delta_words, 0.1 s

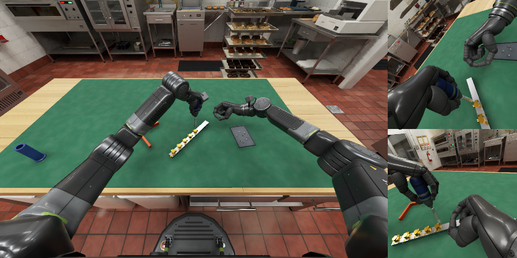R 107 468 481, -74 63 -24, -37 -8 92, 0, tips 17 43 106, 19 51 108, 7 44 64, -10 42 58, -22 41 52. L 8 427 485, 3 100 2, -50 3 -87, 25, tips 15 -27 124, 23 -67 125, 6 -68 125, -10 -43 56, -21 -42 51. Base. Head 0 46. Camera 594, 0 76 65, 100 0 0

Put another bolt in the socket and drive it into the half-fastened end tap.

R left 19 down 5 away 19 tipnear 8 cw 1 tipleft 12 open 1t502512492i503489492m500500500r500500500l500500500 L up 1 close 15t504469488i498516494m500517494r500500500l500500500 B500500500
